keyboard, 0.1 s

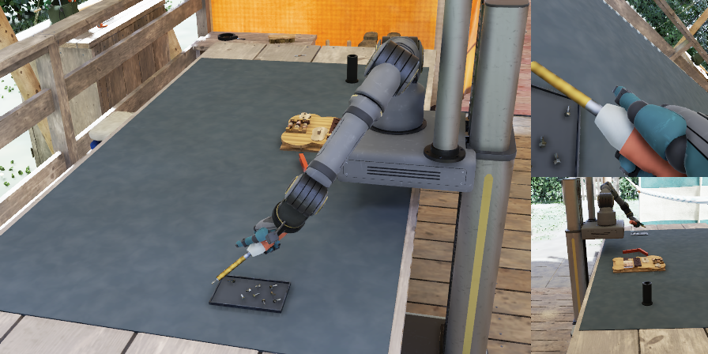R -24 776 1144, 0 100 1, -62 -1 79, 0, tips 57 79 66, 17 26 69, 4 20 58. Base. Camera 831, -2 46 89, 100 4 0

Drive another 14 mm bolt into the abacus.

> d2 r2 w7 k1 l1
